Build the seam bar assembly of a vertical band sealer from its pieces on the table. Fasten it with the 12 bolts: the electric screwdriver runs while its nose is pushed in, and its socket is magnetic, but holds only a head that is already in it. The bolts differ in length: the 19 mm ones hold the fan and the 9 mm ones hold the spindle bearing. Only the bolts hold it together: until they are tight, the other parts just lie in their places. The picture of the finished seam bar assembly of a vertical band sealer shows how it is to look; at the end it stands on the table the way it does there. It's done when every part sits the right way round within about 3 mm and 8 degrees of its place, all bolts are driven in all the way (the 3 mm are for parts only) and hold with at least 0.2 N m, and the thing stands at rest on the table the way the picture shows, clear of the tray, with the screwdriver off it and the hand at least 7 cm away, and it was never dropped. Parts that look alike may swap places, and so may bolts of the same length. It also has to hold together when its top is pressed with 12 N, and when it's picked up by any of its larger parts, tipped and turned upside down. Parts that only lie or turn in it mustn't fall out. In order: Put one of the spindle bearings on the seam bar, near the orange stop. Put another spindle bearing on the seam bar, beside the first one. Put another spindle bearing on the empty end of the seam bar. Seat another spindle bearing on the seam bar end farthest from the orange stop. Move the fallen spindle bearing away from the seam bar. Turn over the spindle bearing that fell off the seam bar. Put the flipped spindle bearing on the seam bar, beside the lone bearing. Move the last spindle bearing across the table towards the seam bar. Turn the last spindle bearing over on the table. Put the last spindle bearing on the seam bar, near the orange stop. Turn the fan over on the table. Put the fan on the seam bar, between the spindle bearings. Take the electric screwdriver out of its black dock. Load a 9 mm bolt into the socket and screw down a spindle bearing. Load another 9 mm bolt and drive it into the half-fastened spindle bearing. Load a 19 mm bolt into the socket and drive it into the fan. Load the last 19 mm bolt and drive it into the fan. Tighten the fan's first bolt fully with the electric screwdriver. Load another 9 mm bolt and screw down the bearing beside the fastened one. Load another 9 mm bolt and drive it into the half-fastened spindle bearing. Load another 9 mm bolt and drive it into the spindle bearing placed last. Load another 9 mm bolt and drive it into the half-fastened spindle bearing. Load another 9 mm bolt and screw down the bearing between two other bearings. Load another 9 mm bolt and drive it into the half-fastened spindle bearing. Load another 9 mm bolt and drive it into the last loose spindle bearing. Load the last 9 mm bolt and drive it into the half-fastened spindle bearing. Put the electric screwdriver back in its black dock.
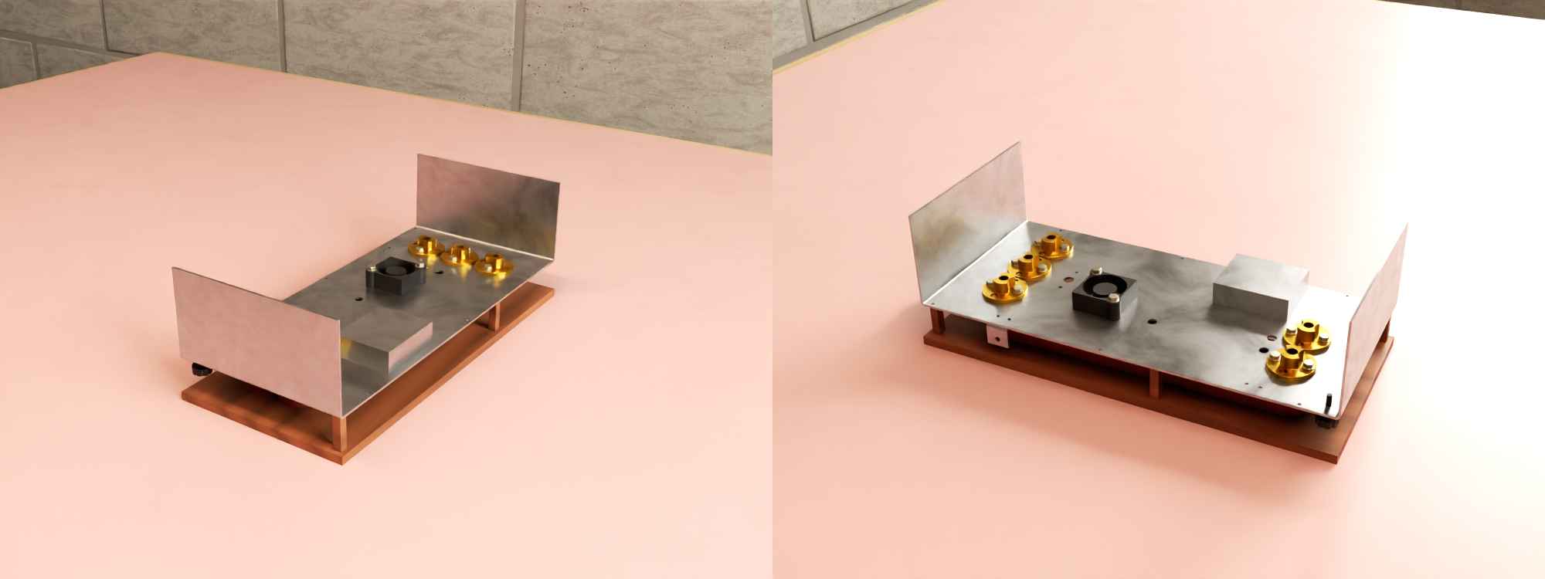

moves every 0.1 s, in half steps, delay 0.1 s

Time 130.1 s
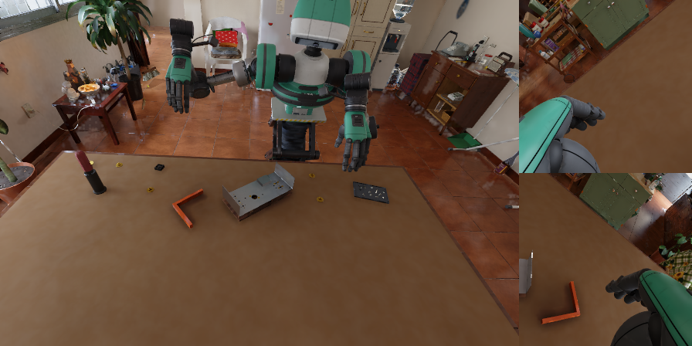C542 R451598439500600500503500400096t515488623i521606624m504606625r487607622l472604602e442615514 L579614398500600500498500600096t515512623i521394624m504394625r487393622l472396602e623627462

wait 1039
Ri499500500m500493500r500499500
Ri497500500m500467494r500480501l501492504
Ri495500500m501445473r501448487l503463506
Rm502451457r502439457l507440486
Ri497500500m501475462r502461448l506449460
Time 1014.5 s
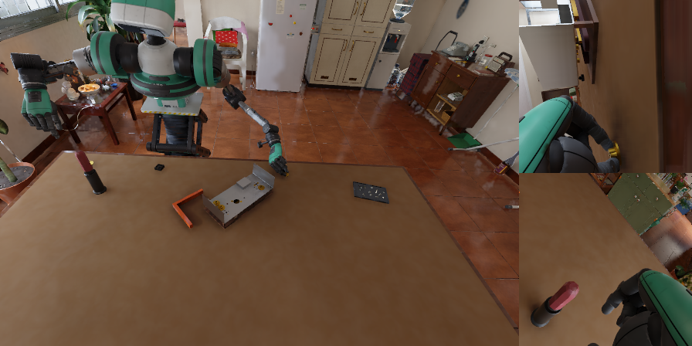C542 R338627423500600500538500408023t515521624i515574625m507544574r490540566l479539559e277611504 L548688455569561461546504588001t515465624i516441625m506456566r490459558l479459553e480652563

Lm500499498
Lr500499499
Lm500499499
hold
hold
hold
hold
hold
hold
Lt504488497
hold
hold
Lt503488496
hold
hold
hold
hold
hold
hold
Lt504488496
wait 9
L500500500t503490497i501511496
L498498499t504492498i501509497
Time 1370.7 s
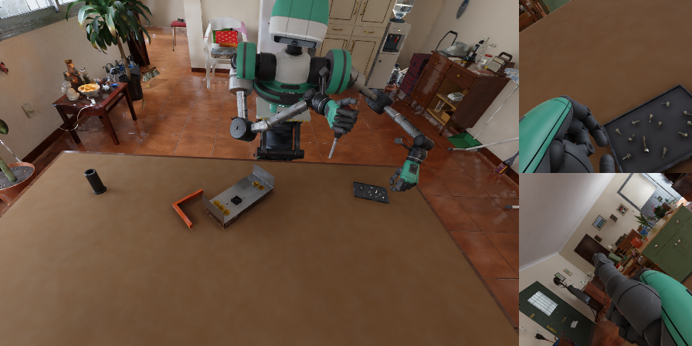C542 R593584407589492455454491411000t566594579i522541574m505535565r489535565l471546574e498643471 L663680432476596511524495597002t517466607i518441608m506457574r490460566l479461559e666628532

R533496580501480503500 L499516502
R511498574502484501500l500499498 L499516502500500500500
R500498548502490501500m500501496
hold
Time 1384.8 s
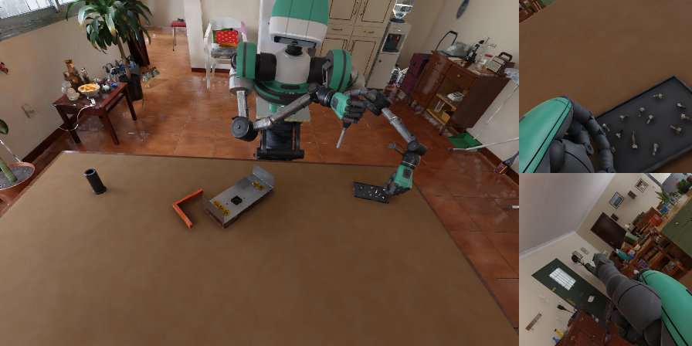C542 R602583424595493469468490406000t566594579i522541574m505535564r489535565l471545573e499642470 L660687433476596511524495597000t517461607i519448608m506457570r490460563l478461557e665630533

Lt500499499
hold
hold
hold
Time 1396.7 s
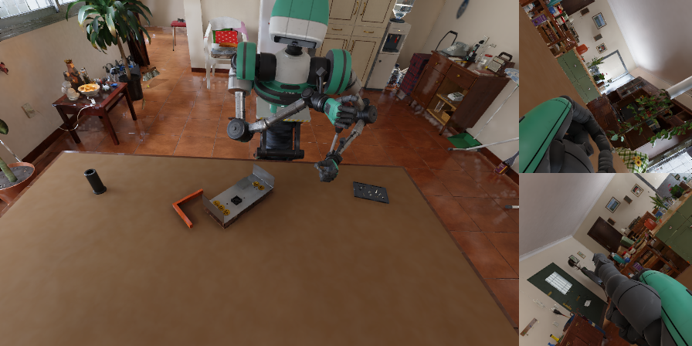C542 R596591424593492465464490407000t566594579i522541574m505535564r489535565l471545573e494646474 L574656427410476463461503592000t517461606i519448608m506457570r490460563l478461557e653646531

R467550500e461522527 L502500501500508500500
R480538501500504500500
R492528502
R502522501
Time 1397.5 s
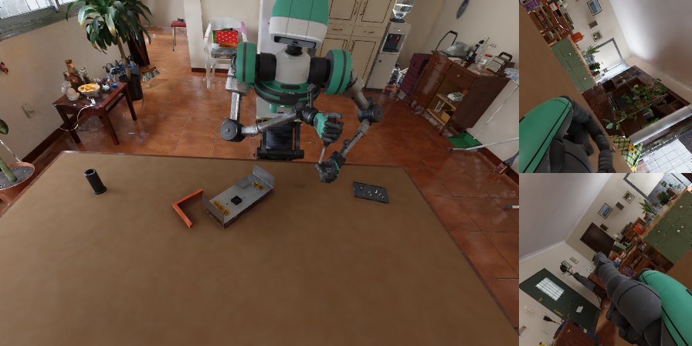C542 R590604424592492461460491409000t566594579i522541574m505535564r489535565l471545573e485653482 L574656427408476468467502594000t517461606i519448608m506457570r490460563l478461557e657642527

R502502501
R502500501
hold
hold
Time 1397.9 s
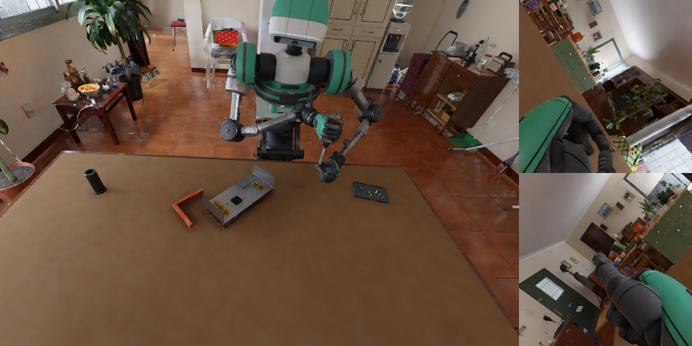C542 R590606424592492461460491409000t566594579i522541574m505535564r489534565l471545573e485654482 L574656427408477468467502594000t517461606i519448608m506457570r490460563l478461557e657642527

hold
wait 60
L502496501504496498500t501496498i501504497l501500499
L502494501506490494500t501495498i501505497m500500497r500500497l501499498
L501490503506490494500
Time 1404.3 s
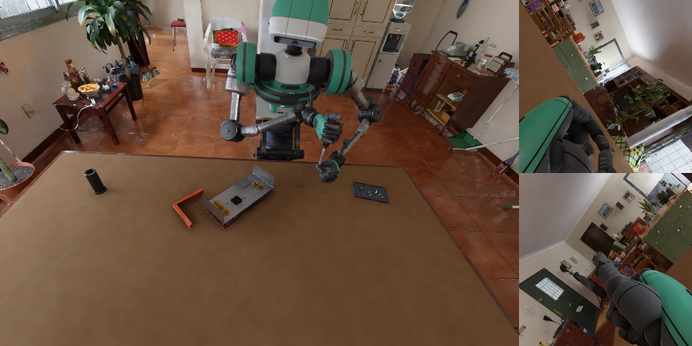C542 R590605424592492461460491409000t566594579i522541574m505535564r489534565l471545573e485654483 L574656427408478466465501594000t518461606i519448608m506457570r490460563l479461556e657642528

L499490502m500500497r500500497l500500498
L499490502i501505496m500500497r500500497l500500498
L500492500m500500497l500500498
L500492500m500500497r499499498l500499498
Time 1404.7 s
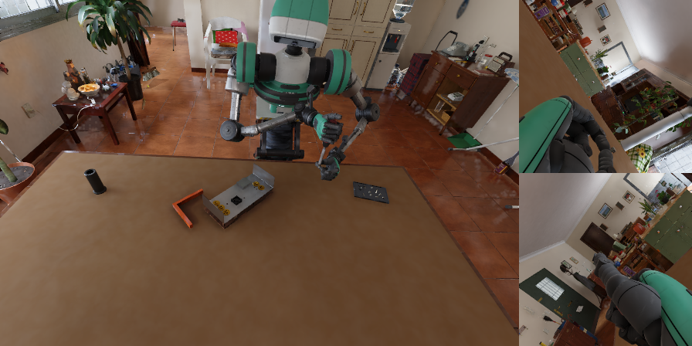C542 R590605424592492461460491409000t566594579i522541574m505535564r489534565l471545573e485654483 L574655427409481463462500592000t518461606i519448608m506457566r491460558l479460553e656644532

L499492502m500499498
L499494502r500499499l500499499
L499494502m500499499r500499499l500499499
L500494500
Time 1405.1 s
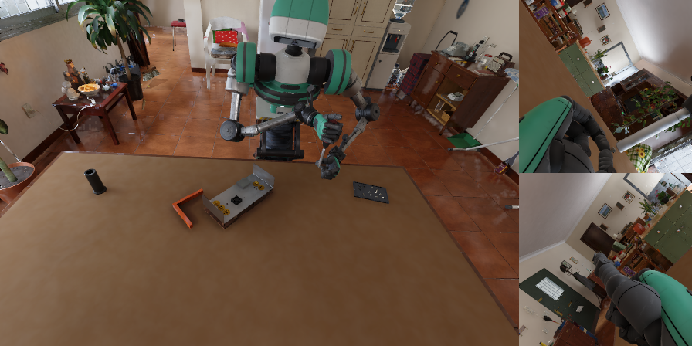C542 R590605424592492461460491409000t566594579i522541574m505535564r489534565l471545573e485654483 L574653427409480463462500592000t518460606i519448608m506456563r490459557l478459552e656644532

L500494500r500499499
L500494500r500499499
hold
L497498501500494500500
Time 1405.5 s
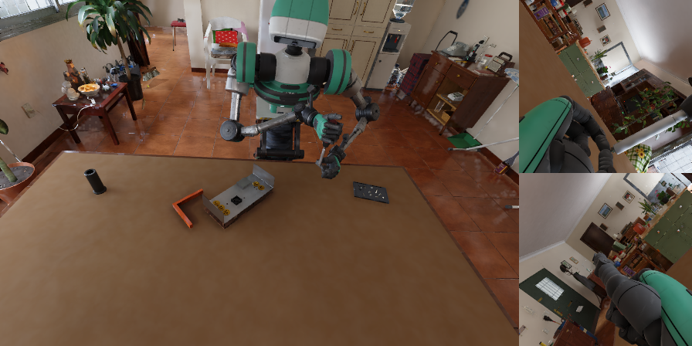C542 R590605424592492461460491409000t566594579i522541574m505535564r489534565l471545573e485654483 L574652427409480463462500592000t518460606i519448608m506455563r490458556l478458551e656644532

L497498501500488500500
L499498502500488500500
L499498502
L498498499500502500500
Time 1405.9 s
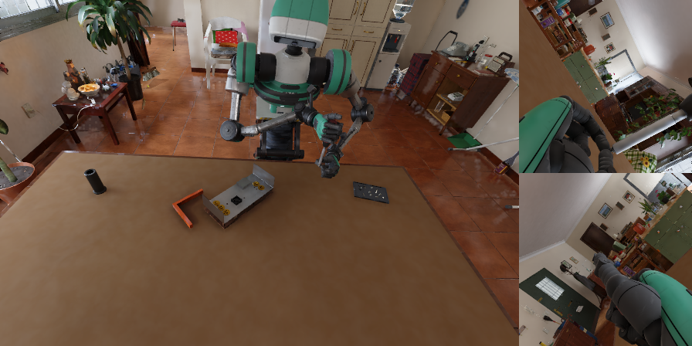C542 R590605424592492461460491409000t566594579i522541574m505535564r489534565l471545573e485654482 L574652427412481457456500590000t518460606i519448608m506455563r490457556l478458551e652647536

L498498499500512500500
L501498498500518500500
L504498501500520500500
L506498502500516500500
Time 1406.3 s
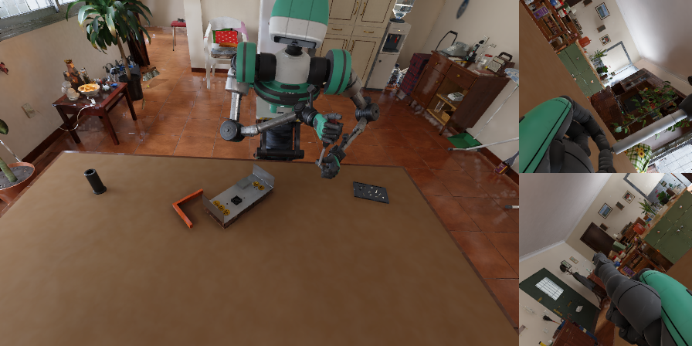C542 R590605424592493461460491409000t566594579i522541574m505535564r489534565l471545573e485654482 L574652427409480464464500593000t518460606i519448608m506455563r490457556l478458551e656644532

L505498503
L501498503500496500500
L499498502500486500500
L497498501500486500500
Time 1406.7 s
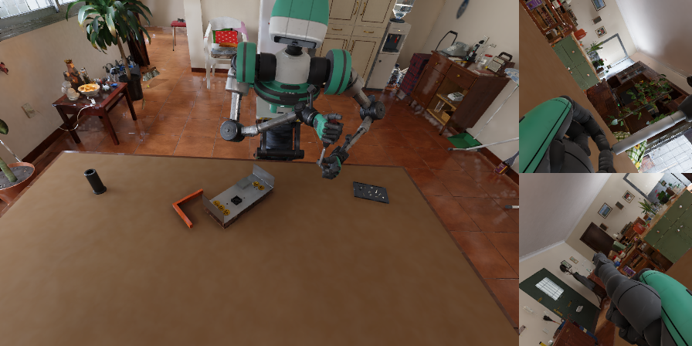C542 R590605424592492461460491409000t566594579i522541574m505535564r489534565l471545573e485654482 L575652427407480468468500595000t518461607i519448608m506455563r490457556l478458551e660640529

Li501505497
Lt501495497
Li501504498
hold
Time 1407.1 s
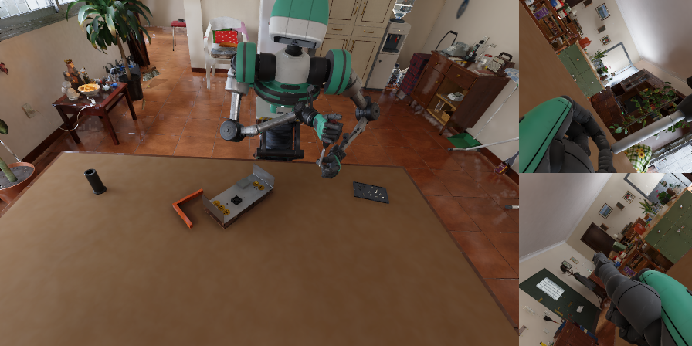C542 R590605424592492461460491409000t566594579i522541574m505535564r489534565l471545573e485654483 L574652427409480463462500592000t518460606i519450607m506455563r490457556l478458551e656643533

hold
hold
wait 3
R500498500502500501500 Lt500496498i500503499
L498498499t500497499i500502499m500500501r500500501
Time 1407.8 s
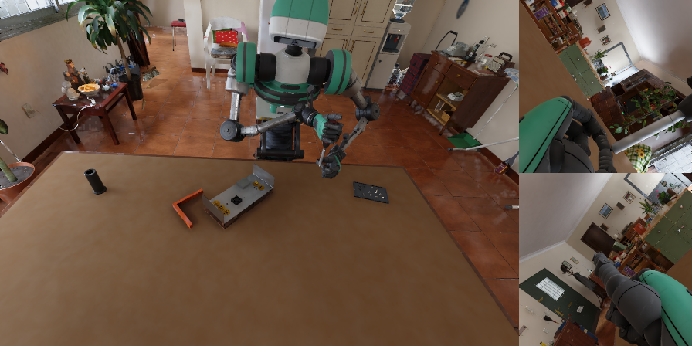C542 R590605424592492461460491409000t566594579i522541574m505535564r489534565l471545573e485654483 L574652427409480463462500592000t518460606i520450607m506455563r490457556l478458551e656643533

Lm500500502r500500502l501501502
L500498500m500501503r500501503
L502498501t500498499i500501499m500501504r500501503l500501503
Lr500501503l500501502
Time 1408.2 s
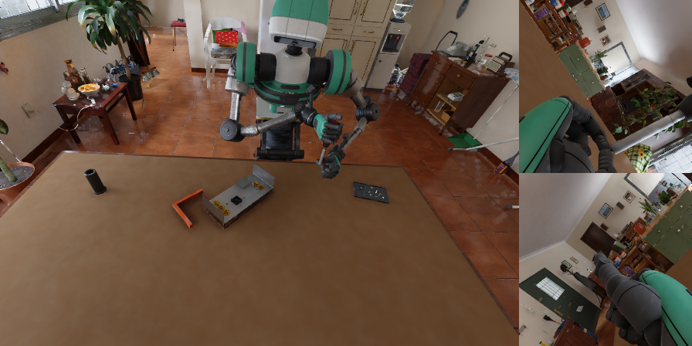C542 R590605424592492461460491409000t566594579i522541574m505535564r489534565l471545573e485654482 L574652427409481463462500592000t518460606i520450607m506456565r490458558l479459553e656644533

Li500501500m500500503l500501502
R499500502 Lr500500502
Lm500500502
L497504501l501500501
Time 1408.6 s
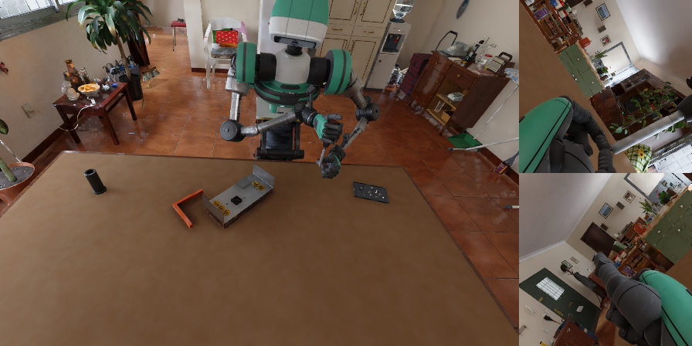C542 R590605424592492461460491409000t566594579i522541574m505535564r489534565l471545573e485654482 L575652427409480463462500592000t518460606i519449607m507457568r490459561l478460555e656643533

L498508499r500500501
L500510500t500499499m500500501
Rm500501496 L500508500l500500501
Rr500501497 L499508502
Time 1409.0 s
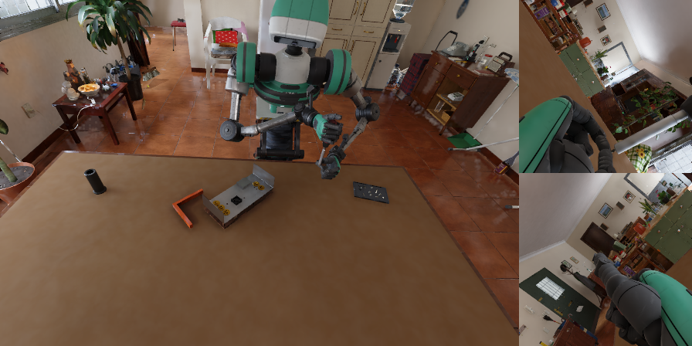C542 R590606424592492461460491409000t566594579i522541574m505535564r489534565l471545573e484654482 L574653427409480463462500592000t518460606i519449608m507457570r490459562l479460556e656644532

L499506502
Lm500500501
L500500500
hold
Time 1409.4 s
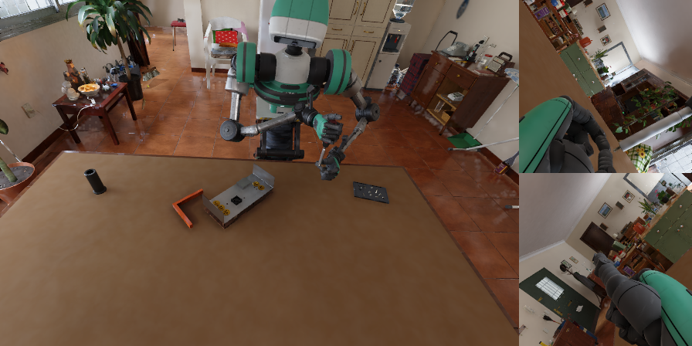C542 R590606424592492461460491409000t566594579i522541574m505534564r489534564l471545573e485654482 L574655427409480463462500592000t518460606i519449608m507457570r490459562l479460557e656644532

hold
hold
hold
hold
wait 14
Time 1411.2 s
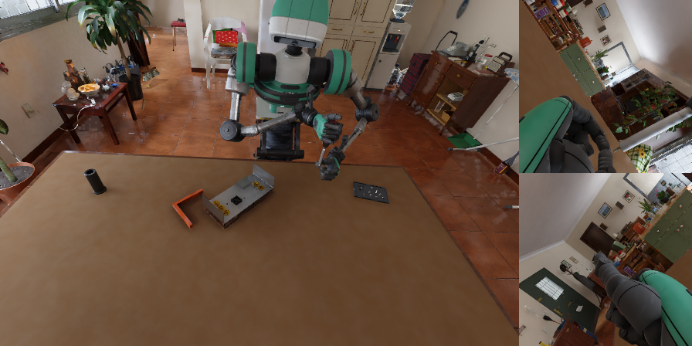C542 R590606424592492461460491409000t566594579i522541574m505534564r489534564l471545573e485654482 L574655427409480463462500592000t518460606i519449608m507457571r490459562l479460557e656644532

hold
hold
hold
hold
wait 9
